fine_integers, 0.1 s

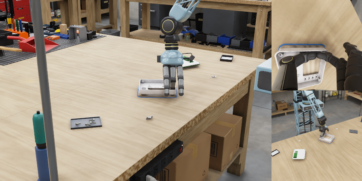R 624 -8 26, -17 19 -97, -60 76 26, 0, tips 0 -12 158, 30 94 176, 0 9 160, -30 94 176. Camera -187 1253 602, 59 -72 -36, -78 -63 -1
62449,-781,2634,9999,-28532,-3665,0,0,-1210,15767,3034,9446,17633,0,872,16045,-3034,9439,17632

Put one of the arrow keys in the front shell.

62445,-790,2613,9998,-28533,-3670,244,0,-1460,15763,3034,10646,17033,0,1227,16046,-3034,10689,16982
